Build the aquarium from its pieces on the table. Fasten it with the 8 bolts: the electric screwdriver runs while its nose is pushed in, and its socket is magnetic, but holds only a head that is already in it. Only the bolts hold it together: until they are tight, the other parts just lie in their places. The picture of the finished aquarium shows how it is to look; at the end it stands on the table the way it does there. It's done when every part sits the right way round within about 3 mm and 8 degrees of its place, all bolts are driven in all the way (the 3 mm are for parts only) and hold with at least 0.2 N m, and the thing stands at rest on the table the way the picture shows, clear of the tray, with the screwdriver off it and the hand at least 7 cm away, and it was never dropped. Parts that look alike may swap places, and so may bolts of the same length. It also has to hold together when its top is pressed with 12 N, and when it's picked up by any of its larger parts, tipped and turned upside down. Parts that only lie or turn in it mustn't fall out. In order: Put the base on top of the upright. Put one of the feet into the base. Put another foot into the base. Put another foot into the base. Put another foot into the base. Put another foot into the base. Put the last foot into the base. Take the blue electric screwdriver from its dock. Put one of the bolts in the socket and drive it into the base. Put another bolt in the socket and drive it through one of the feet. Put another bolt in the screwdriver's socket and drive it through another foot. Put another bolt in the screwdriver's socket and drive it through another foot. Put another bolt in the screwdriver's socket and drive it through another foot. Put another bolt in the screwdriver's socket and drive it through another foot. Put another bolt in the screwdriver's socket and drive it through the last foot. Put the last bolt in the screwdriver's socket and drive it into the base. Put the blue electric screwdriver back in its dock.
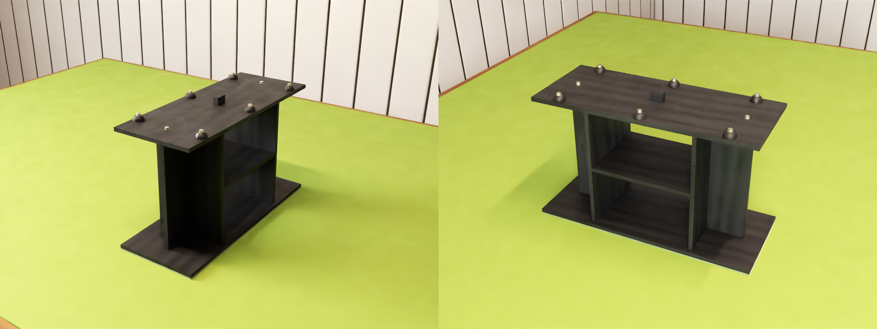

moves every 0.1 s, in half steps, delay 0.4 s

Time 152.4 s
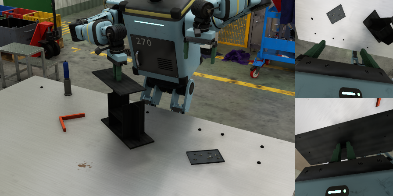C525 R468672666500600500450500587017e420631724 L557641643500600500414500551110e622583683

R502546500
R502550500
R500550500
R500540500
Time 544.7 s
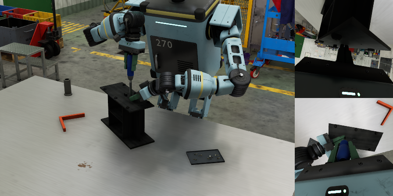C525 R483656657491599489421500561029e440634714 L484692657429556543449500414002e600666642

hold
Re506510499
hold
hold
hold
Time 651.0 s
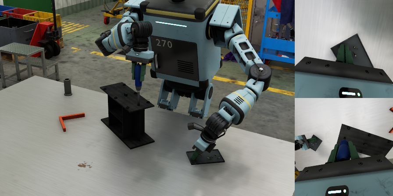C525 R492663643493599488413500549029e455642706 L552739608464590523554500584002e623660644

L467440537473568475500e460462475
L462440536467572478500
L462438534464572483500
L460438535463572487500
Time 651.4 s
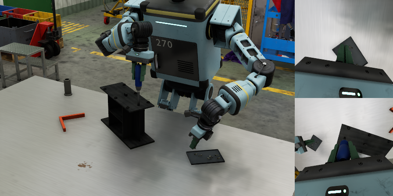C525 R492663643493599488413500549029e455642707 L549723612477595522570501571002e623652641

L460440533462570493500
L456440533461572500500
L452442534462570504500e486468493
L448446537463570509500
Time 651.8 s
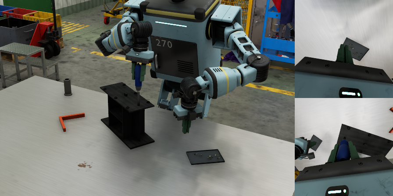C525 R492663643493599488413500549029e455642706 L542711619498600506595500531002e617646637

L441452540464570515500
L436464547467570519500
L431472553470570524500
L430478559473570528500
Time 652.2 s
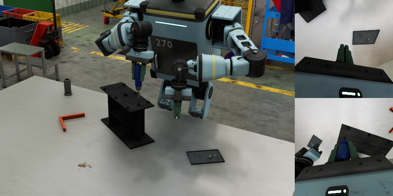C525 R492663643493599488413500549029e455642707 L533698626495597477598500478002e612640635

L429482563476572533500
L427482566483570536500
L426484568487570537500
L425490572491570538500
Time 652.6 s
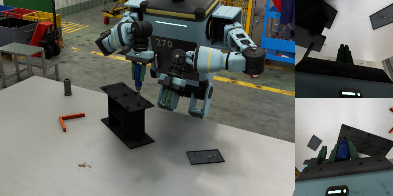C525 R492663643493599488413500549029e455642707 L517689638461585464568500427002e612638635

L430502559496558531500
L445518531500532518500
L462526512502514508500
L476524501
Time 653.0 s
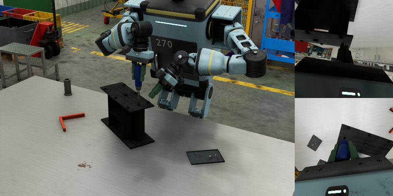C525 R492663643493599488413500549029e455642707 L501685653427566484521500402002e614643636

L485516497500500502500
L491510498
L495506497
L498504498
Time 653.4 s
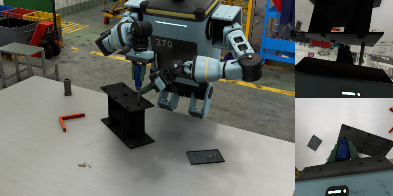C525 R492663643493599488413500549029e455642707 L491688660418557500499500400002e609646636

L498504498
hold
hold
hold
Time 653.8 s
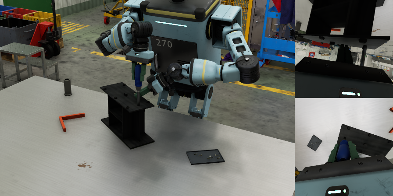C525 R492663643493599488413500549029e455642707 L489690659417556501499500400002e607647636

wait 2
L500504498
L500510498
L500516498
L502516498
L502512500
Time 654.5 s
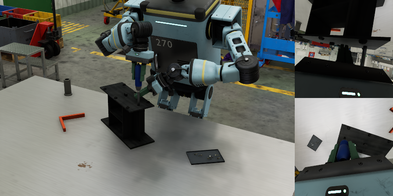C525 R492663643493599488413500549029e455642707 L489691659417556500499500400002e607648636

hold
hold
R498510498
hold
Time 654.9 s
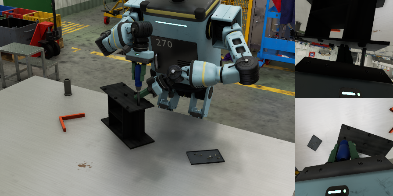C525 R492663644493599488413500549029e455642707 L488692659416555500499499400002e607649637

L502514500e493490495
hold
L502512500
hold
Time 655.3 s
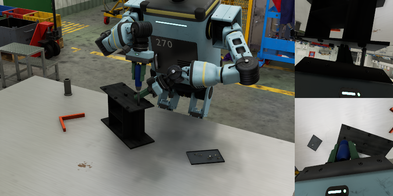C525 R492663644493599488413500549029e455642707 L488692659416555500499499400002e607649637

hold
hold
hold
hold
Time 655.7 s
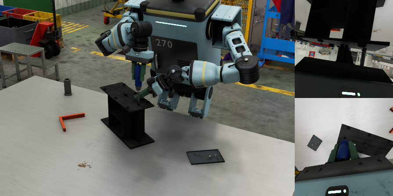C525 R492663644493599488413500549029e455642707 L488692659416555500499499400002e607648636

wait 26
R500504498
R500490498e492480500
R498472502e484458501
R494456511e476444505
R491446524e467438511 L502510500
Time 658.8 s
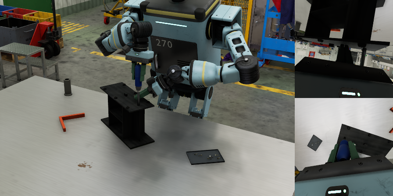C525 R492663644493599488413500549029e455642707 L488692659416555500499499400002e607648636

R484460542e455448521
R482474553e449460531 L502512500
R482482553e453466532
R486492542502500500500e464474526
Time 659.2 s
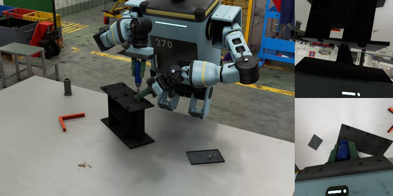C525 R492658644493599488413500549029e452635707 L488692659416555501499500400002e607648636

R493504524e479484516
R496510509
R498508502e493490505
R500508500e495484503
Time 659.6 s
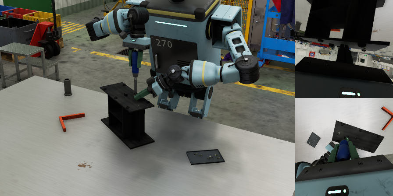C525 R488651656493599487413500549029e440624714 L488692659416555501499499400002e607648636

R500504500
Re498488502
hold
hold
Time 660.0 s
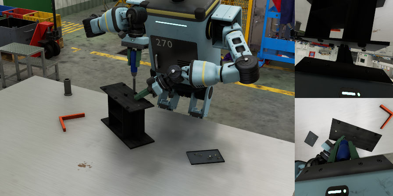C525 R487653658493599488413500549029e438622715 L488692659416555501499500400002e607648636

hold
hold
hold
hold
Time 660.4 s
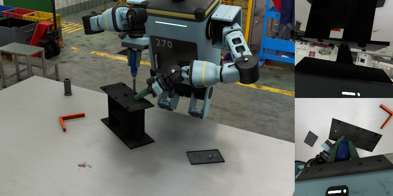C525 R487653658493599488413500549029e438620716 L488692659416555501499500400002e607648636

Re505520495
Re510540490
Re516548487
Re518548486
Re516536491
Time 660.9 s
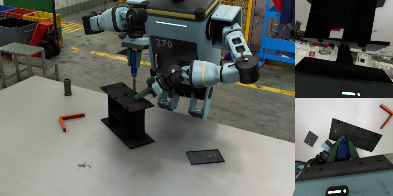C525 R487653658493599488413500549029e438621716 L488692659416555501499500400002e607648636

hold
hold
hold
hold
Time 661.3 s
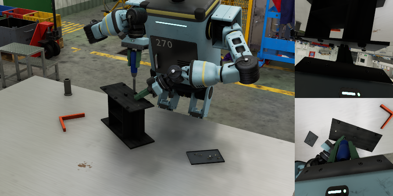C525 R487653658493599488413500549029e441632713 L488692659416555501499500400002e607648636

hold
hold
hold
hold
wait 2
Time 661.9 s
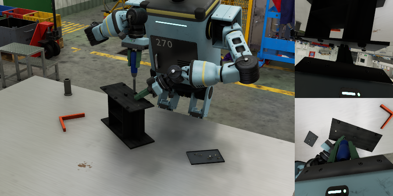C525 R487653658493599488413500549029e441632713 L488692659416555501499500400002e607648636

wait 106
R500500498500498500500
R500504498500488500500
R502510500500478500500
R502512500500472500500
R502508500500474500500
R500504500500482500500
hold
R500500500
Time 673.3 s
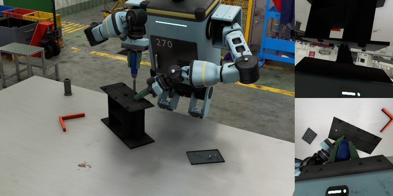C525 R487655658495599487407500536029e440633714 L488692659416555501499500400002e607648636

hold
R500502500
hold
R500500498
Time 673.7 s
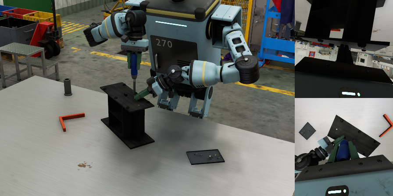C525 R487656658496599487404500529029e440634714 L488692659416555501499500400002e607648636

R500500498
hold
hold
R500500500
R500502500
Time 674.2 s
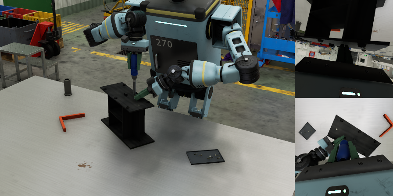C525 R487656658496599487404500529029e440634714 L488692659416555501499500400002e607648636

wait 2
R500500498
R500500498
L502510500
hold
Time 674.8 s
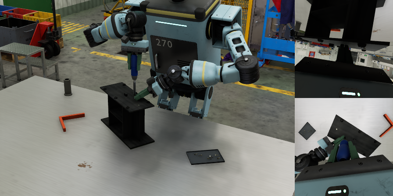C525 R488657658496599487404500529029e440635715 L488692659416555501499500400002e607648636

L502512500
hold
Re513528493
hold
hold
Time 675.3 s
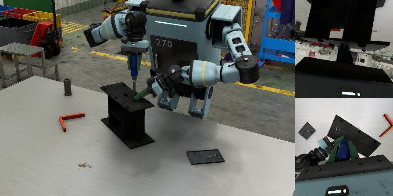C525 R487657658496599487404500529029e440635714 L488692659416555501499500400002e607648636

hold
L502510500
hold
L502512500
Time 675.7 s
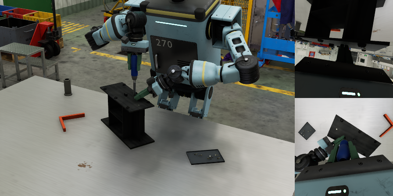C525 R488657658496599487404500529029e442638714 L488692659416555501499500400002e607648636

hold
hold
hold
hold
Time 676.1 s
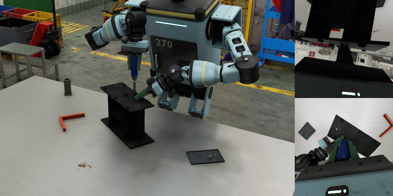C525 R488657658496599487404500529029e442638714 L488692659416555501499500400002e607648636

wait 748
L502510500
L502504500
L502502500
R500500500 L502500500
L502502500500500498515
L500502500500500498508
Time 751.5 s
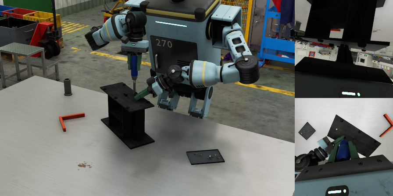C525 R488657658496599487404500529029e442638714 L489692659416555501499500400002e607648636

hold
hold
L504498499
L518488500
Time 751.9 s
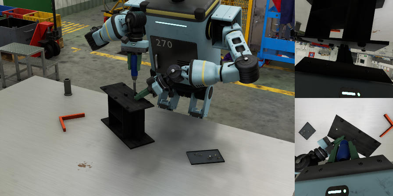C525 R488657658496599487404500529029e441638714 L489692659417556500499500400006e607647636

L535476493500492498500
L557472478502470489500
L570476462504450479500
L572490451507434472500
